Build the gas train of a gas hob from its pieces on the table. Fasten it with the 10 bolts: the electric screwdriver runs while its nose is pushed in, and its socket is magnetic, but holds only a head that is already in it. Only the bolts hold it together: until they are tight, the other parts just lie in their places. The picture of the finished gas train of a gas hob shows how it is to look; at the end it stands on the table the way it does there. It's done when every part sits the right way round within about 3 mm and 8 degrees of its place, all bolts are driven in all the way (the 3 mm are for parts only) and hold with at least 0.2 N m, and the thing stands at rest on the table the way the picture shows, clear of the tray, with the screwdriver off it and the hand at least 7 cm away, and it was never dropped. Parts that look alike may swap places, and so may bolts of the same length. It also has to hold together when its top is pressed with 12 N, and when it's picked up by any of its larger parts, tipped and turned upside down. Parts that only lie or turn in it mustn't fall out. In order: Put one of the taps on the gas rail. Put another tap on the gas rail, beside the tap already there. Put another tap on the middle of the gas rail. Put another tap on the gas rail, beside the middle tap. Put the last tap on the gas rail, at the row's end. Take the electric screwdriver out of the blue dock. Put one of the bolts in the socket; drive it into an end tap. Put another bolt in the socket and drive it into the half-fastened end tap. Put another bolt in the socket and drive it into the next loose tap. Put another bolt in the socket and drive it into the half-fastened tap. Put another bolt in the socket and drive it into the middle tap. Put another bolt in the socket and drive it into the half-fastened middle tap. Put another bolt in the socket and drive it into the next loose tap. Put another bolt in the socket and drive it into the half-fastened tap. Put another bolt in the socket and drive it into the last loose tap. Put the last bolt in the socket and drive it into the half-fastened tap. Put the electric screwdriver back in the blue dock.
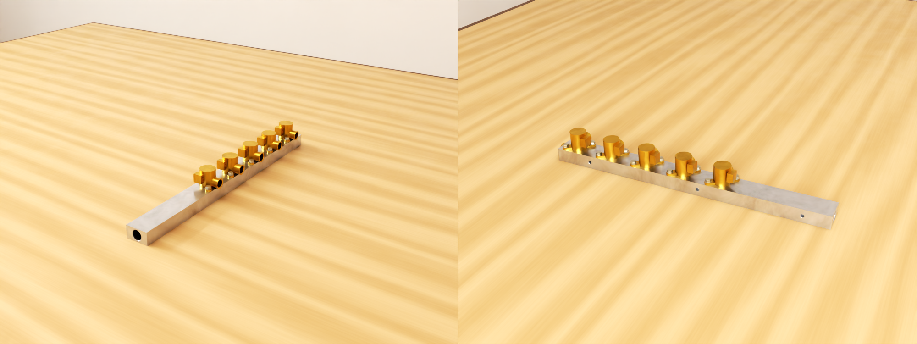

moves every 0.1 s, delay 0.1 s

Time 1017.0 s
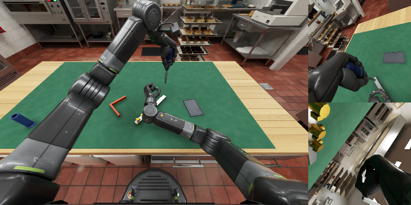C550 R504602368564502577423499564000t518540605i519553607m507545565r490542558l478541553e562606284 L513561365503600499429502430023t523474624i525436625m506436624r490457556l478458550e443556308 E500546

L477503500500504500500
L478503501500503500500
L482502501500502500500
L489502500
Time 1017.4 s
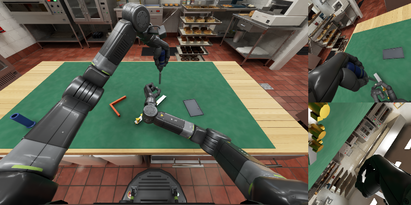C550 R504602368564502577423500564000t518540605i519553607m507545565r490542558l478541553e562606284 L505563366503600499426502433023t523474624i525436625m506436624r490457556l478458550e438558307 E500546

L494501499500501500500
hold
hold
hold
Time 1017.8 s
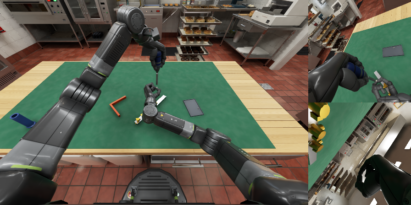C550 R504602368564502577423499564000t518540605i519553607m507545565r490542558l478541553e562606284 L502564366503600499425502434023t523474624i525436625m506436624r490457556l478458550e436560307 E500546

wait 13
Lt497467487
hold
hold
Lt498467487
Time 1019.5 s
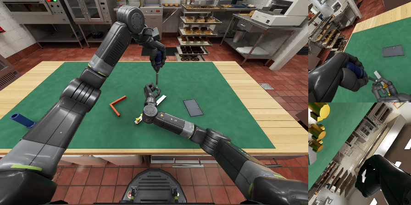C550 R504602368564502577423499564000t518540605i519553607m507545565r490542558l478541553e562606284 L502564366503600499425502434023t522474624i525436625m506436624r490457556l478458550e436560307 E500546

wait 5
Ri500499500
R500496498
R499493497
R499489498t500502499i500498499
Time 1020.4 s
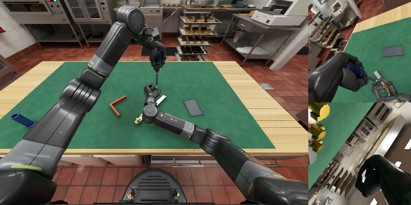C550 R504602368564502577423500564000t518540605i519553607m507545565r490542558l478541553e562606284 L502564366503600499425502434023t522474624i525436625m506436624r490457556l478458550e436560307 E500546

R499488498
R500488499
R500491499
R500493499
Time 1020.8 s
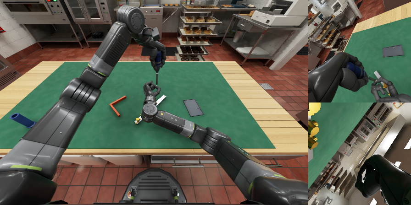C550 R504598367564502577423500564000t518540605i519553607m507545565r490542558l478541553e562605285 L502564366503600499425502434023t522474624i525436625m506436624r490457556l478458550e436560307 E500546

R500495499
R500496499
Li497514495
R501498499
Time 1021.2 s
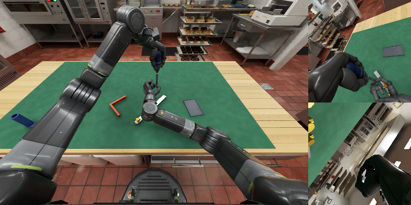C550 R504597367564502577423500564000t518540605i519553607m507545565r490542558l478541553e562605285 L502564366503600499425502434023t522474624i525436625m506436624r490457556l478458550e436560307 E500546

R501498500 Lt499467487
R501498501
hold
R501498499
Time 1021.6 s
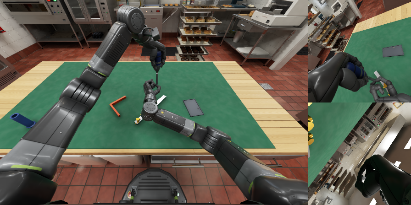C550 R504596368564502577423500564000t518540605i519553607m507545565r490542558l478541553e562605286 L502564366503600499425502434023t522474624i524436625m506436624r490457556l478458550e436560307 E500546

hold
R501498499
R500498499
R500499499
